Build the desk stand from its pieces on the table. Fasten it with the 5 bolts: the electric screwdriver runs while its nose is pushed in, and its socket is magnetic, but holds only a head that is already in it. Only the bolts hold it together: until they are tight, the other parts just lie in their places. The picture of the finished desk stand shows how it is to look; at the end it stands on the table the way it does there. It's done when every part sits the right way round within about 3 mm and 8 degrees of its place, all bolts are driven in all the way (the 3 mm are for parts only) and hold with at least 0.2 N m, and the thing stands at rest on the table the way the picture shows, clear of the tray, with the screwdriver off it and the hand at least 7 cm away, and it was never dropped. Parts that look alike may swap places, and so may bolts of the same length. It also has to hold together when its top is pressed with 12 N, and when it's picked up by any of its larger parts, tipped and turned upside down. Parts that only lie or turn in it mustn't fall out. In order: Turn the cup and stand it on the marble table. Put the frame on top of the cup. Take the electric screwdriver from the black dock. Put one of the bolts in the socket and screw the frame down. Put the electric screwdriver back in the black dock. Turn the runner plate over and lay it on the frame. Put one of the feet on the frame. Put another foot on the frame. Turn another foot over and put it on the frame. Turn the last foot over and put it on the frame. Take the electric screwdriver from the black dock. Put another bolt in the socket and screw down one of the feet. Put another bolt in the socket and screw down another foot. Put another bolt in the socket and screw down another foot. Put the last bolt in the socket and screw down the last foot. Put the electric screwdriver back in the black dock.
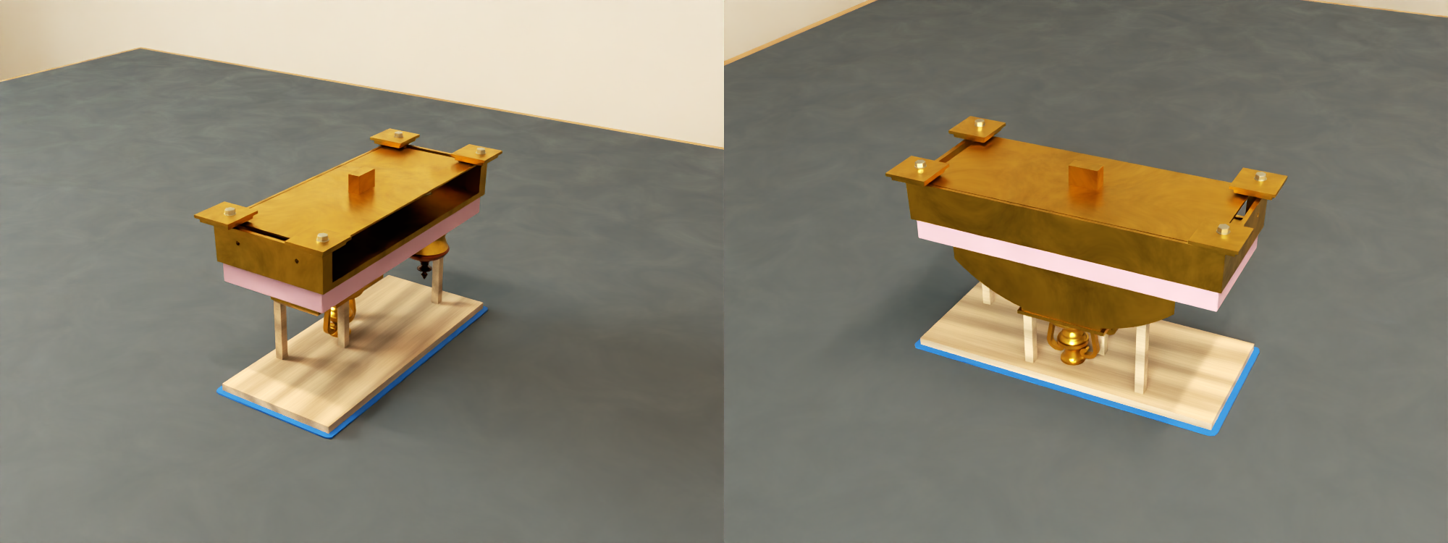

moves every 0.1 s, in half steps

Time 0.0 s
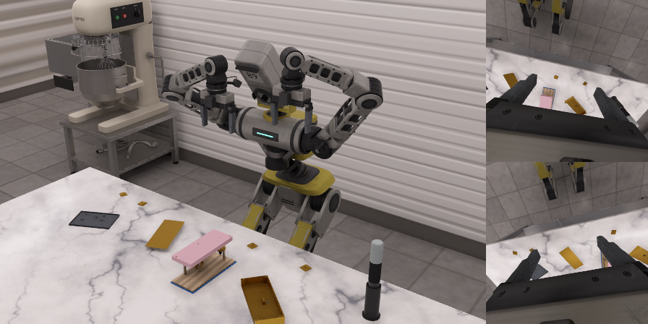C524 R475683721500600500578500438110e434661770 L533669682500600500578500438110e595647699

hold
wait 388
R500502500 L500502500e506494498
hold
Re489488500 Le510484494
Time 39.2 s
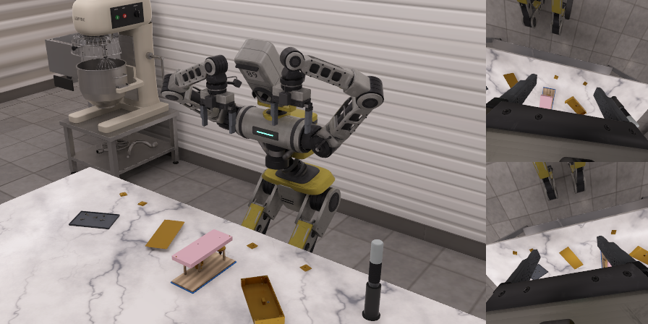C524 R475683721500600500578500438110e434660770 L533669682500600500578500438110e595646699

Re487484501 Le512480493
Re486480502 Le514478492
Re487482501 Le512480491
Re487480499 Le512476491
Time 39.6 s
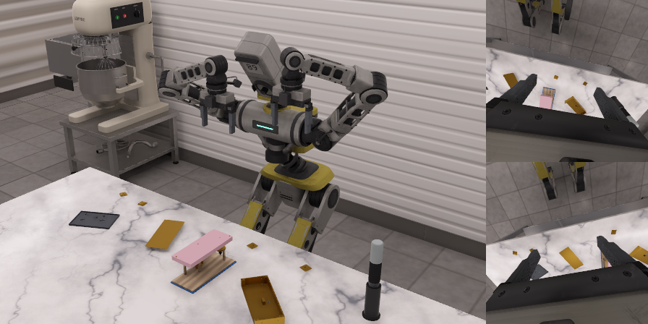C524 R475683721500600500578500438110e431656770 L533669682500600500578500438110e598641697

Re487480499 Le512474491
Re487478501 Le512474491
Re487478501 Le513472490
Re487476499 Le511470489
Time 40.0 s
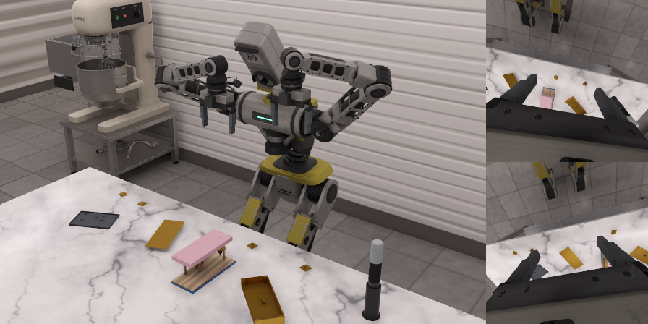C524 R475683721500600500578500438110e428652770 L533669682500600500578500438110e601635695

Re487476499 Le511470489
Re489476500 Le509472490
Re489476500 Le509472490
Re491478499 Le507472491
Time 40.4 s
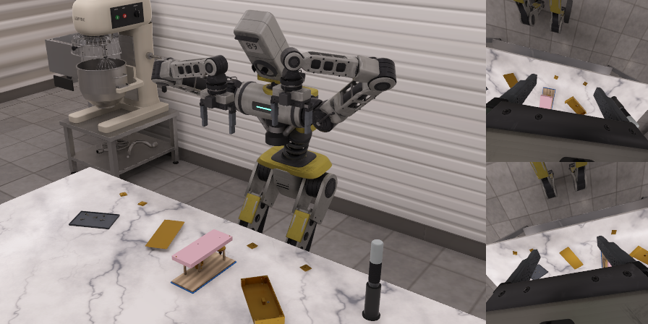C524 R475683721500600500578500438110e426646770 L533669682500600500578500438110e603629693

Re490478497 Le507472491
Le505476491
Re493482499 Le504478494
Le504480494
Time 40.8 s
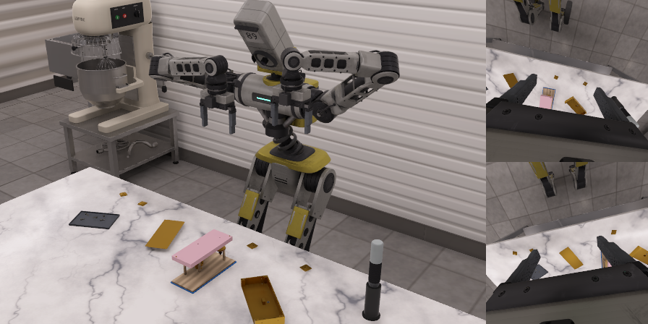C524 R475683721500600500578500438110e424642770 L533669682500600500578500438110e604624691

R500498500 L500498500
Re497490499 L500498500e502486495
R500498500
hold
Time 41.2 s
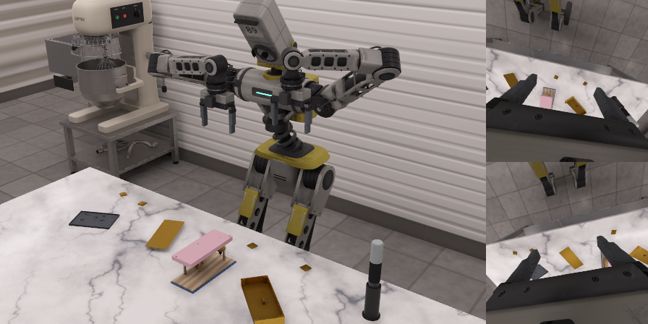C524 R475683721500600500578500438110e423640769 L533669682500600500578500438110e604621690

hold
hold
hold
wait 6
L502500499
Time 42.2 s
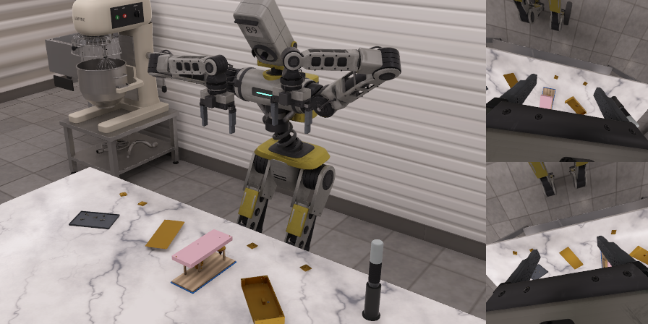C524 R475683721500600500578500438110e423640769 L533669682500600500578500438110e604621690

L507500495500496500500
L510498494499494503500
L515498490499492503500e517504510
L519500488499490503500
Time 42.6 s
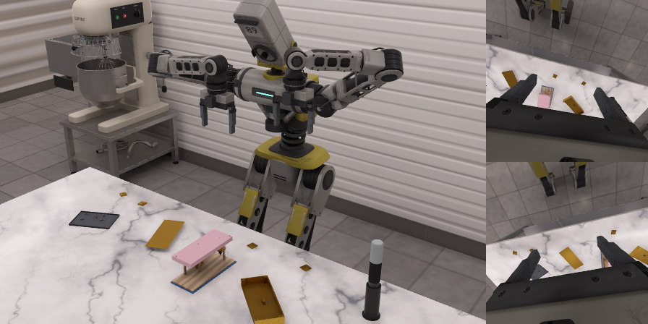C524 R475683721500600500578500438110e423640769 L535669680499600499581500441110e607622691

L523500487499486503500e522506513
L526502485499484503500e527508515
L530502484500484504500e530512516
L532504483500484506500e533518517
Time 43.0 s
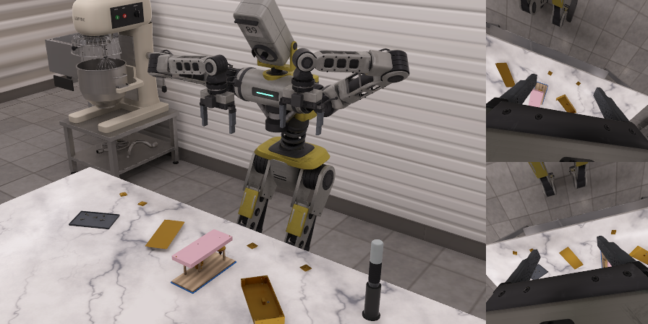C524 R475683721500600500578500438110e423640769 L540669678497600498586502449110e613624694

L535506484502482506500e535522516
L535508486503480507500e535526516
L535512486503480507500e536530514
L533516487504482509500e535536512
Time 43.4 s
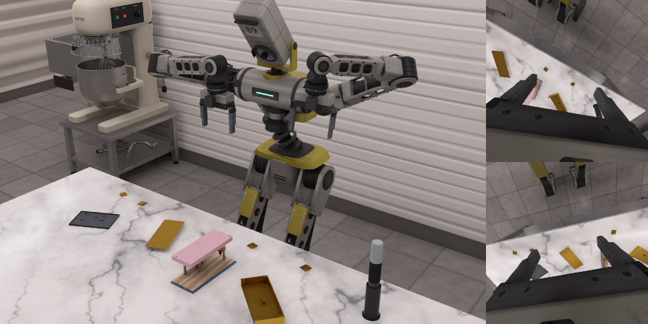C524 R475683721500600500578500438110e423640770 L548671674490600499593509463110e621630698

L530520490506482509500e532540511
L526522494508482510500e527544509
L519526494508484510500e526546505
L514528497508488510500
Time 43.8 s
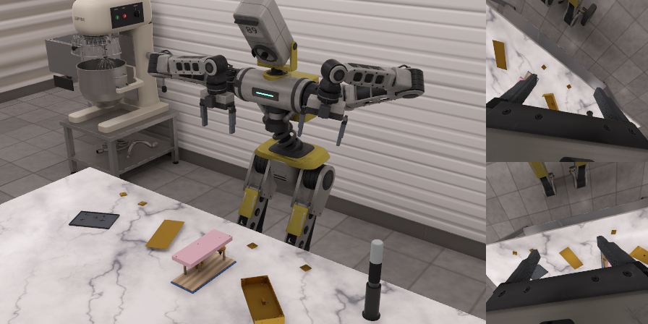C524 R475683721500600500578500438110e423640770 L554676672483598503596518476110e627640699

L506530500510490509500
L501532502510492509500e510550494
L493532505510496509500e506554489
L486532508509498507500e500552483
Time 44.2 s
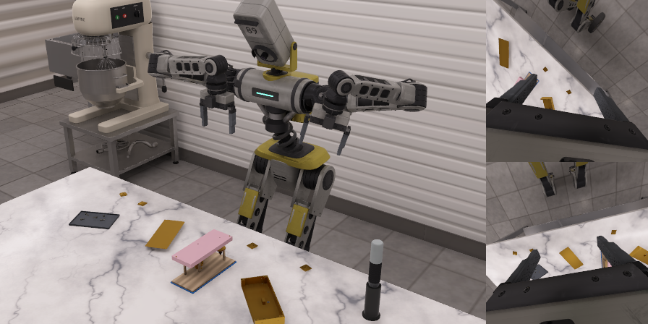C524 R475683721500600500578500438110e423640770 L554682673475596509595526483110e630651698

L480532508509500505500e493546477
L474528510509504505500e489544472
L468526513506506504500
L467524515504508500500
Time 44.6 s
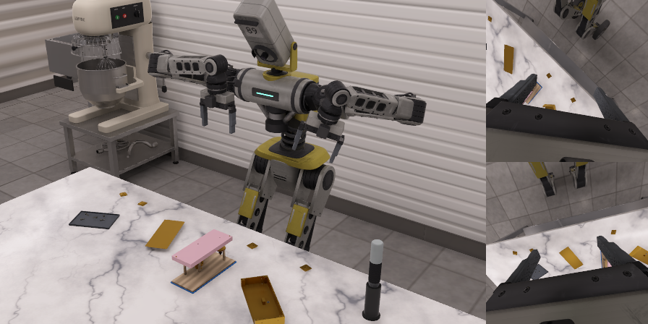C524 R475683721500600500578500438110e423640769 L549689675472595515594531483110e627660693

L465520516504508499500
L465516516501510497500e470520467
L465516516500510496500e470506469
Re500504500 L467514515498510494500e469498471
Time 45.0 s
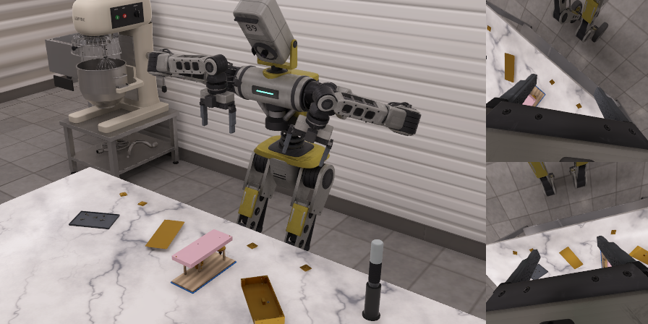C524 R475683721500600500578500438110e423638769 L541693678475595519593529477110e621665685

L471512514495510493500e469494471
L471500514492512490500e464486469
Re503500503 L473500513491512488500e463476472
L480510510492510490500e470480480
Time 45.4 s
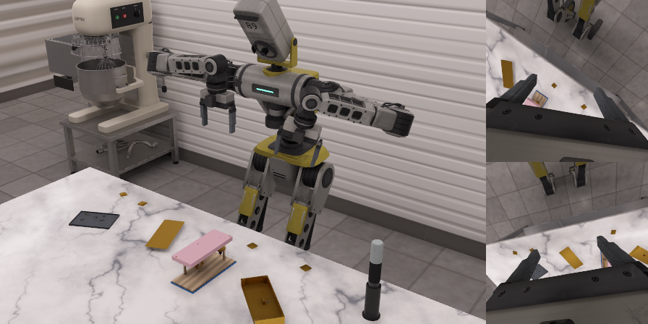C524 R475683721500600500578500438110e423639769 L535695681482597516592522469110e614663679

L484502504489508489500e471476481
L489498504489506489500e474472484
L493502503491504488500e478476489
Re501498502 L494502500492504490500
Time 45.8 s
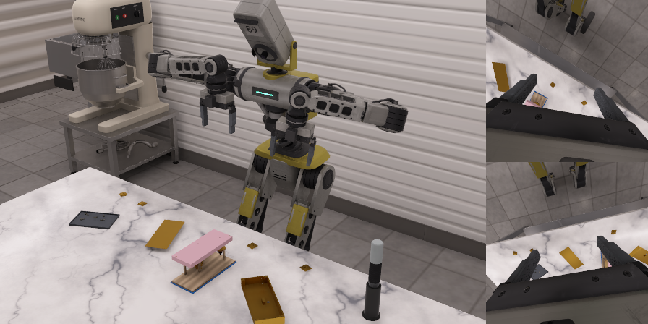C524 R475683721500600500578500438110e423640769 L533696682491599510592512463110e608658676

L497500499490504491500
L499500498491502493500e487478494
L499502498493502492500
L499500498493502494500e488482498
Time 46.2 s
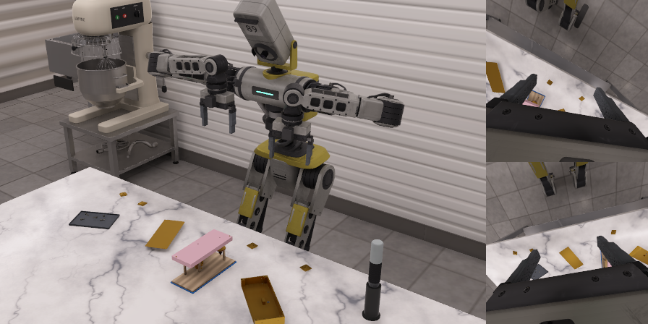C524 R475683721500600500578500438110e423639769 L532696682497600503592504461110e605654674

L501500497494500496500
L501498497495500498500
L501498497497500497500e496490500
L500500500
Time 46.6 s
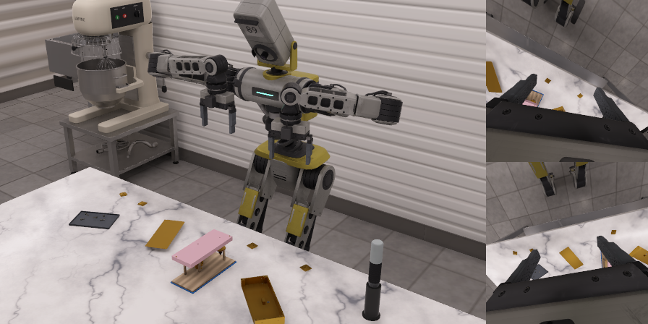C524 R475683721500600500578500438110e423640769 L533696681500600500592500460110e604651674

hold
hold
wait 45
B500500501
R501500497 L504500499 B500500508
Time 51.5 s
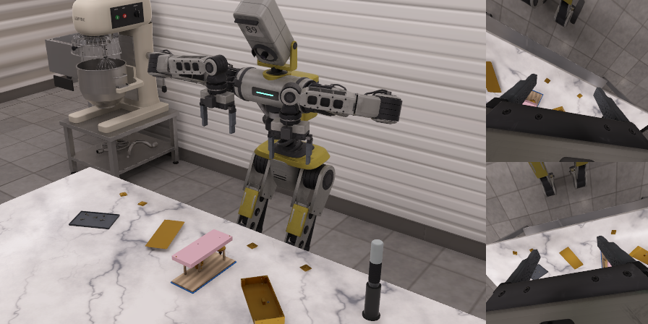C524 R475683721500600500578500438110e423640769 L533696681500600500592500460110e604651674

R510500492500496500500 L514500498500496500500 B500500522
R521500483500490500500 L530500501500492500500 B500500538
R528500478500488500500 L542500503500488500500 B500500551
R530500479500488500500 L543500504500488500500 B500500561
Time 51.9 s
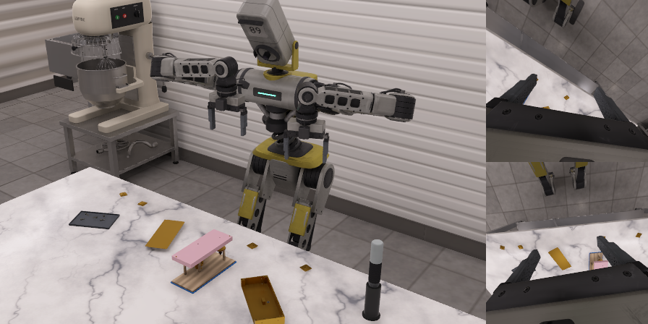C524 R486683712500600500587500451110e428640755 L549696682500600500597500475110e620653685

R526500485500490500500 L537500507500490500500 B500500568
R522500489500492500500 L529500508500492500500 B500500571
R514500492 L517500506 B500500570
R504500499 B500500564
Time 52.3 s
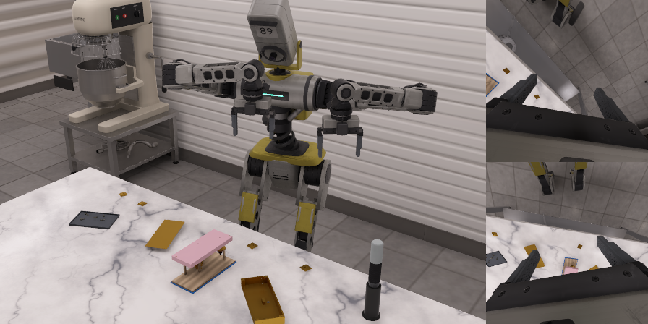C524 R507683702500600500597500476110e441640730 L575696690500600500600500502110e643657711

R493500503 L492500497500502500500 B500500556
R484500504500504500500 L482500492500504500500 B500500545
R476500505500508500500 L473500487500508500500 B500500531
R469500508500512500500 L467500481500510500500 B500500515
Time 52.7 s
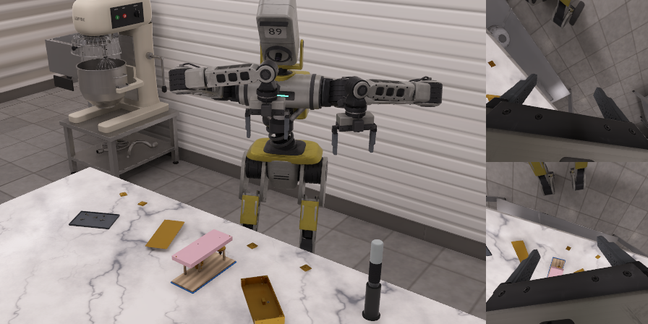C524 R515683700500600500599500487110e447640719 L585696695500600500599500513110e650655724

R462500509500512500500 L461498477500512500500 B506500503
R466500507500512500500 L465500482500512500500 B519500499
R477502503500508500500 L474502484502508499500 B536500499
R490502497 B547500500
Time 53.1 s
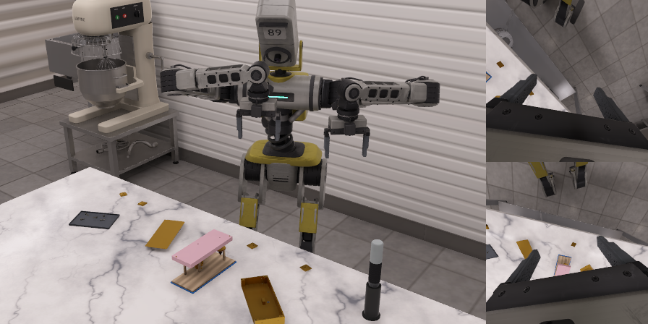C524 R508683694500600500598500479110e440640714 L577695685500600500600500505110e643652709

R495502498 L495502493500502500500 B551500500
R498500501 B547500500
B537500500
B521500500
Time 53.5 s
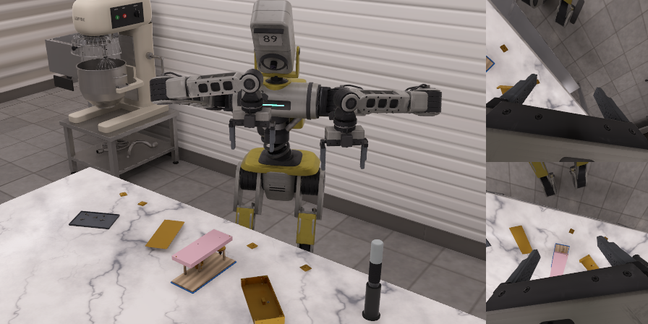C524 R503683674500600500598500479110e435640695 L572696664500600500600500504110e639652689

B505500497
R497498508500502500500 L494496502 B498500487
R484498509500506500500 L483498496500504500500e486486486 B498500473
R470500506500510500500 L468502485500510500500 B499500459
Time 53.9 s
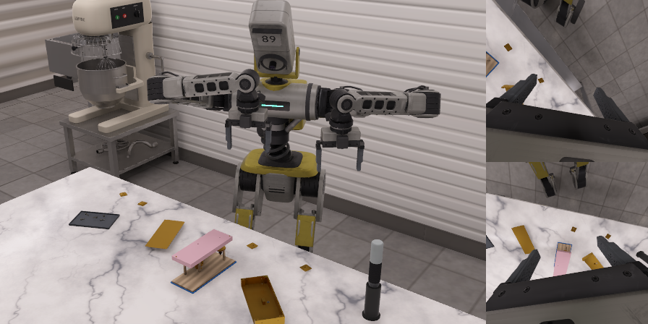C524 R498683675500600500596500474110e431640698 L566695661500600500600500499110e634650682

R465500510500512500500 L461500483500512500500 B500500448
R470500516500512500500 L461498490500512500500 B501500438
R476500514500510500500 L467500492500510500500 B501500431
R480500510500508500500 L472502494500508500500 B500500427
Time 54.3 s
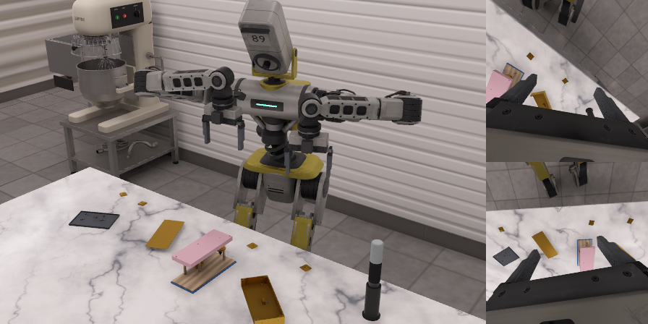C524 R481683683500600500588500452110e417641721 L544695654500600500597500476110e612648659

R487500512 L480500499 B500500426
R495500509500502500500 L492498501498502501500 B500500428
R500500500 B500500433
R506500493500498500500e506492498 L508500499500498500500 B500500441
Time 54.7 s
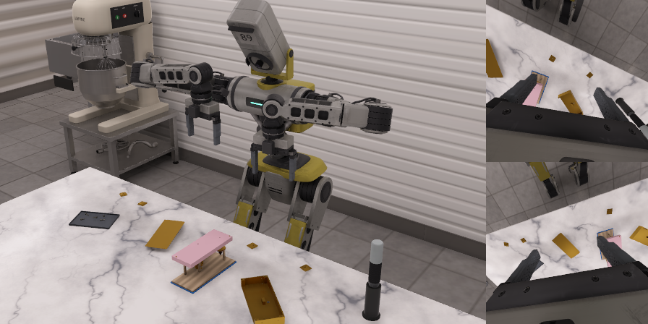C524 R463683699500600500571500430110e412641748 L516696654500600499587499451110e587647642

R511500489500494500500 L519500499500494500500 B500500451
R515498483500492500500 L528500495500492500500 B500500463
R519500477500492500500 L534500493500492500500 B500500476
R521500472500490500500 L540500493500490500500
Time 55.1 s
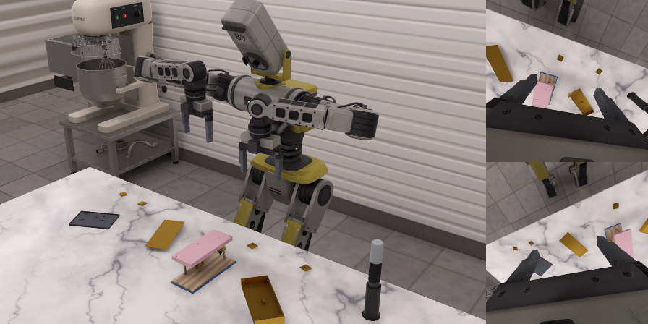C524 R459683703500600500567500425110e414640758 L509696654500600499584499445110e579649637

R521500472500488500500 L541500494500488500500
R519500477500490500500 L535500495501490502500
R510500487500494500500 L520500496500494500500
R505500496
